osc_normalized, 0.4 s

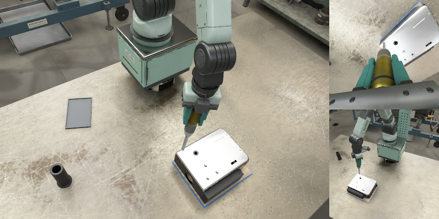R 399 -148 244, 4 -10 -99, 59 81 -5, 34. Camera 662 -489 829, -46 40 -80, 57 82 8

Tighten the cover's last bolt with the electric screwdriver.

[0.021, -0.044, 0.013, 0.059, 0.030, -0.002, 0.51]
